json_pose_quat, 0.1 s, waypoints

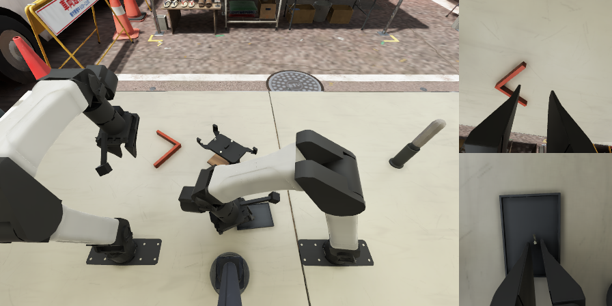R 157 -64 20, 8 -30 -95, -96 -27 0, 15. L 288 304 159, 25 -1 -97, 0 100 -1, 40. Camera -85 0 639, 62 0 -78, 0 -100 0
{"right": {"position": [0.157, -0.064, 0.020], "rotation": [0.097, 0.787, -0.597, 0.124], "gripper": 0.015}, "left": {"position": [0.288, 0.304, 0.159], "rotation": [0.127, -0.001, 0.992, -0.004], "gripper": 0.040}}

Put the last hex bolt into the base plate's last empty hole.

{"right": {"position": [0.158, -0.064, 0.017], "rotation": [0.094, 0.785, -0.601, 0.121]}, "left": {"rotation": [0.126, 0.003, 0.992, -0.001]}}
